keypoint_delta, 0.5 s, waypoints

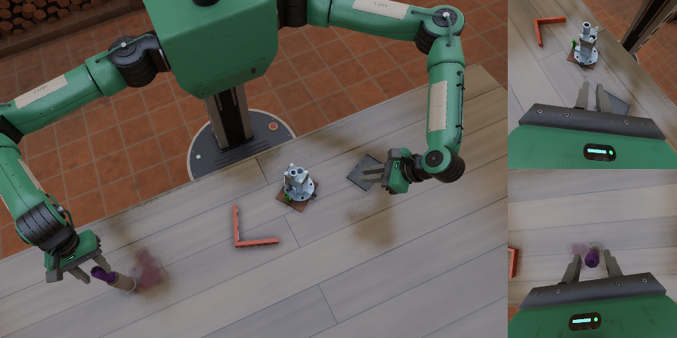R -472 862 176, 16 94 -30, -88 0 -47, 44. L 224 904 434, -67 70 25, 35 0 94, 15. Camera 1062, -8 88 46, 100 9 0

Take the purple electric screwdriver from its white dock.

R498538501503499499503500499
